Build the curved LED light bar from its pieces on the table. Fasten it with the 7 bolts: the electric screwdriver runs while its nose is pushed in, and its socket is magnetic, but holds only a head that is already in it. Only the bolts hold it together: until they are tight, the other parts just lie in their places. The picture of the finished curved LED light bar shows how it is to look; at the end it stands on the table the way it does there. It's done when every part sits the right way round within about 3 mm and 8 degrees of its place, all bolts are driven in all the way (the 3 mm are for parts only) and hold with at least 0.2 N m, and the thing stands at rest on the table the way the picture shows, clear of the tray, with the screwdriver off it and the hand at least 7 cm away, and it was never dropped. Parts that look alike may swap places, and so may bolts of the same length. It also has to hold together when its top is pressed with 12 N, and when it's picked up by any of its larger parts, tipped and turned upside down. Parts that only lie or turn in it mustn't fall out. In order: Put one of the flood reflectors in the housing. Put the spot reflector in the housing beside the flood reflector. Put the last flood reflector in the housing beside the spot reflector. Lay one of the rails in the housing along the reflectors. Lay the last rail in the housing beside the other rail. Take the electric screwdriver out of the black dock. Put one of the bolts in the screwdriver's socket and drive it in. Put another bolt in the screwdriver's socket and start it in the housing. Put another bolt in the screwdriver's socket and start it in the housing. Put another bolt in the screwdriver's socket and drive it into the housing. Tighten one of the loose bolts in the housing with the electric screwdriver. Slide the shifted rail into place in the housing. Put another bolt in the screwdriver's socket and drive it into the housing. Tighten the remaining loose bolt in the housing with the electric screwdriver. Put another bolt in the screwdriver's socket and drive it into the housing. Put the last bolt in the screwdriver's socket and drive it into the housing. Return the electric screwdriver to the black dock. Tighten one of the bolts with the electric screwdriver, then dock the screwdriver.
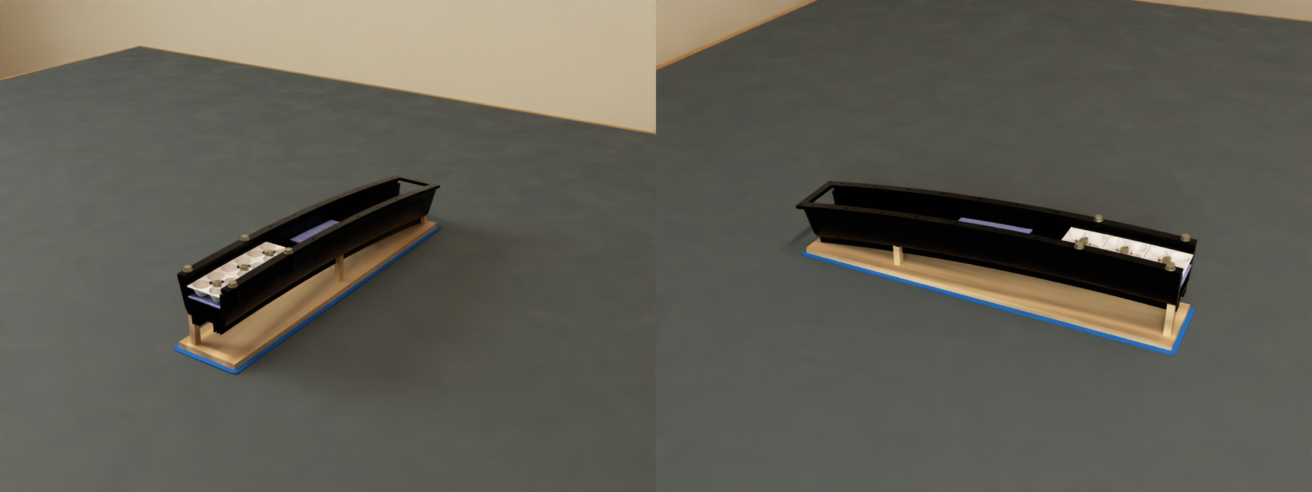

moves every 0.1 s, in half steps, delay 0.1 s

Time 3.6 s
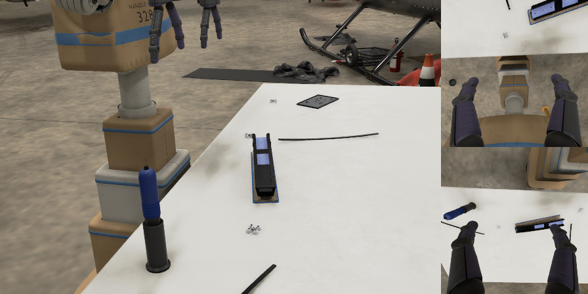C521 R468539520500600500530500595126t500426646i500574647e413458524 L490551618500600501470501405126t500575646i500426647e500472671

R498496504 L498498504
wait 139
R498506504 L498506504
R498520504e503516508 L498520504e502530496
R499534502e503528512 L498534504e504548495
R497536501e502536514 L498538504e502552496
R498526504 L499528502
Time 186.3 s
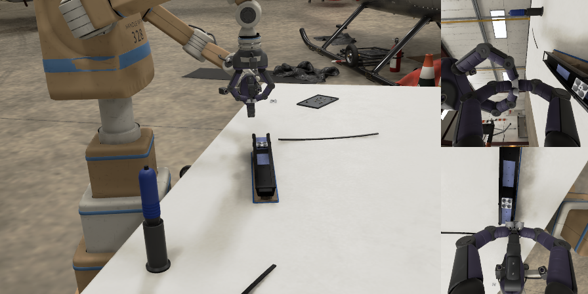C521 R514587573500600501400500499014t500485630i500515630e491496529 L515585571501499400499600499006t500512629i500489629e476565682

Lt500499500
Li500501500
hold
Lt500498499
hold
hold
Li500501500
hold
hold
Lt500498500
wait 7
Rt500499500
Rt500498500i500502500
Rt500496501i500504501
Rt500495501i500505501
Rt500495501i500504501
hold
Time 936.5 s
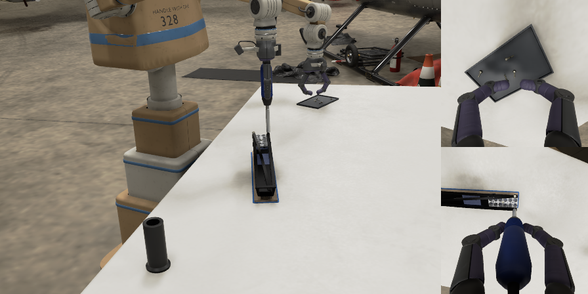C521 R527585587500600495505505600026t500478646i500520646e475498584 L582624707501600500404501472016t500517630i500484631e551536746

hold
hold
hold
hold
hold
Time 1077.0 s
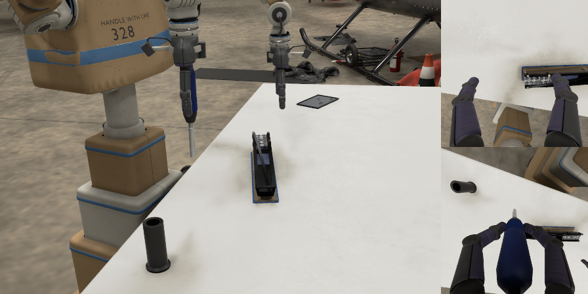C521 R476566493498600502505498600026t500479646i500521646e424481486 L535591588500600500496500400126t500575646i500426647e523500638

B512438500
B511444500
B509451500
B508459500
B507466500
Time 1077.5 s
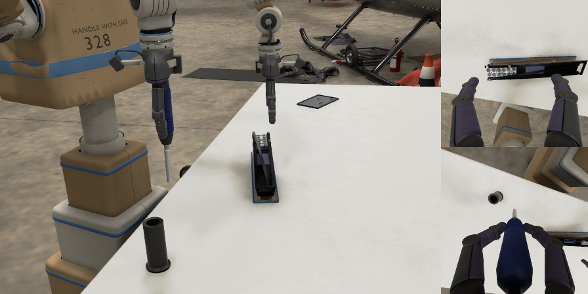C521 R468566468498600502505498600026t500479646i500521646e417481464 L526591563500600500496500400126t500575646i500426647e515500615

B505475500
L498498504 B503484500
hold
hold
hold
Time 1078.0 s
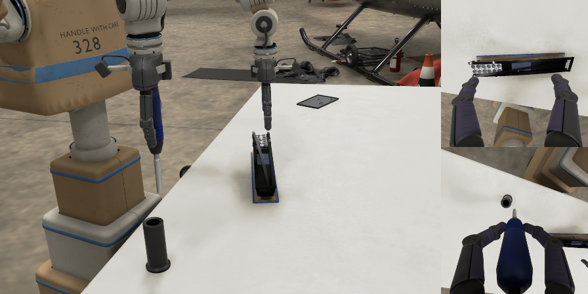C521 R465566459498600502505498600026t500479646i500521646e413481453 L523591555500600500496500400126t500575646i500426647e512500604

hold
hold
hold
hold
hold
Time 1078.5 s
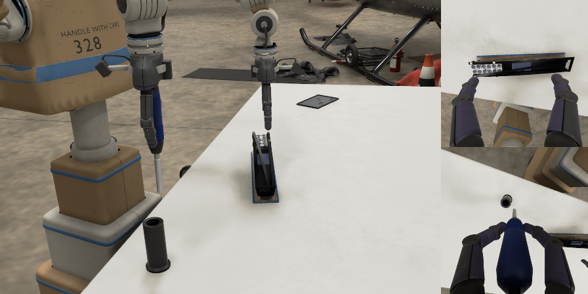C521 R465566459498600502505498600026t500479646i500521646e413481453 L523591555500600500496500400126t500575646i500426647e511500604

hold
hold
hold
hold
hold
hold
hold
hold
hold
hold
hold
hold
hold
hold
Ri500475490
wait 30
Lt500497500i500502500
L497502503t500493502i500510503
L496506505t500486504i500522505
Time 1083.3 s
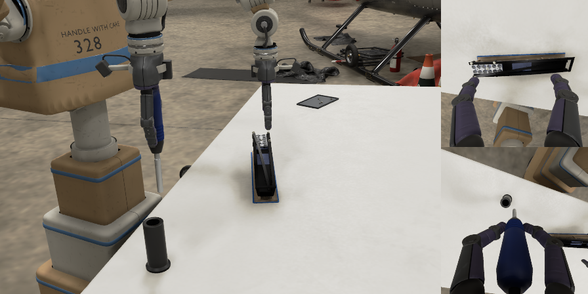C521 R465566459498600502505498600026t500478646i500521646e413481453 L523591555500600500496500400126t500573646i500428647e511500604

L496514505t500477505i500537505
L498518505t500476503i500537501
L496522505t500478500i500532497
L495526506t500485497i500520495
L495526506t500501495i500488496
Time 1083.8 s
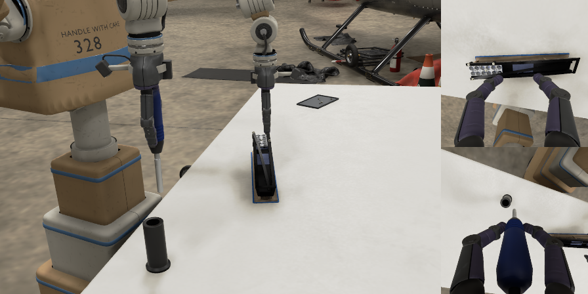C521 R465566459498600502505498600026t500478646i500521646e413481453 L523596555500600500496500400049t500540651i500475650e512502604

L495524506t500516496i500492498
L495524506498502499500t500505498
L495526506t500491499i500507499
L493526506i500506500
L493522506t500488500i500510500
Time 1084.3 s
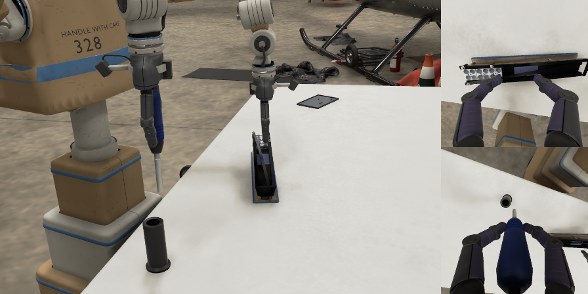C521 R465566459498600502505498600026t500478646i500521646e413481453 L522604557500600500495500400051t500540646i500472647e513507605

L496516505t500488500i500505500
L496510505t500488500i500506500
L497504503t500488500i500504500
Lt500494498i500512496
Ri500475489 Lt500485494i500525489
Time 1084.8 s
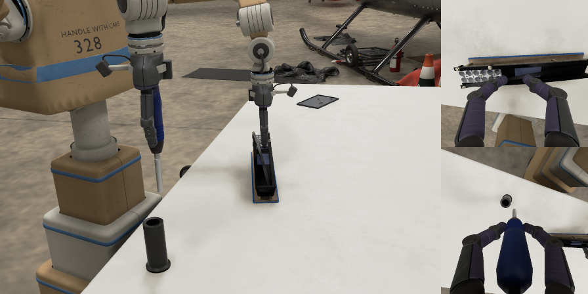C521 R465566459498600502505498600026t500478646i500521646e413481453 L521607557500600500495500400024t500522646i500481647e513510604

Lt500480491i500531484
Lt500488496i500516493
Lt500507505i500482508
hold
Lt500506503
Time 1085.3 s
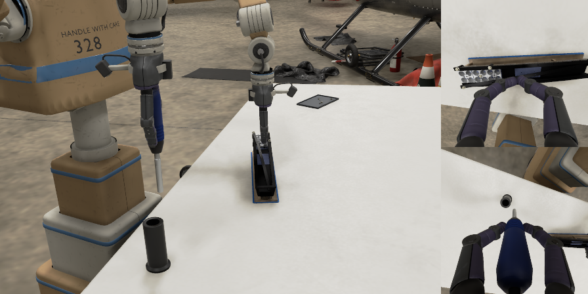C521 R465566459498600502505498600026t500478646i500521646e413481453 L521607557500600500495500400005t500514645i500493643e513510604

hold
Li500498500
hold
hold
hold
hold
hold
hold
hold
hold
hold
hold
hold
hold
hold
hold
Rt500515495
hold
hold
hold
Rt500516494
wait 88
Lt500498500i500501500
L498498504501500498500t500499500
L500500504503500499500
L499502506503500499500t500493497i500509497
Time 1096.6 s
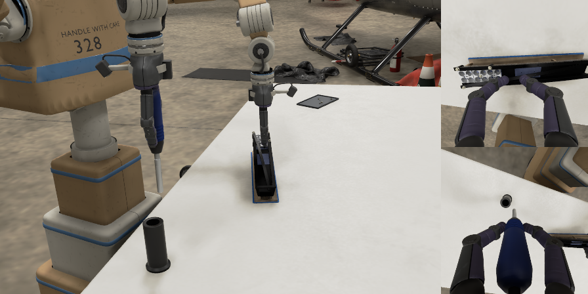C521 R465566459498600502505498600026t500478646i500521646e413481453 L521607557500600500495500400018t500517646i500483646e513510604

L499504508504500500500t500487495i500518493
L498504510505500498500t500480491i500528486
L497506507505500498500t500483492i500524487
L497508507t500482491i500524486
L498508505t500484492i500522488
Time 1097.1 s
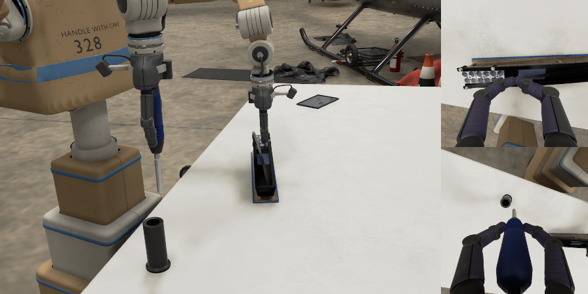C521 R465566459498600502505498600026t500478646i500521646e413481453 L522609559501600504495504400000t500507642i500496642e513511602

L500508504t500482490i500524485
L499508502t500480488i500528482
L499506502t500479488i500529481
L498502504
L498500504
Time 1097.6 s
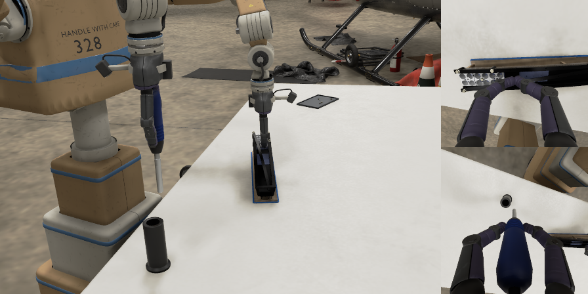C521 R465566459498600502505498600026t500478646i500521646e413481453 L522612559501600505495505400000t500506643i500496642e512512602

hold
Lt500479487
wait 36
L498500504
L498500504501500498500
L499502502
L497500501
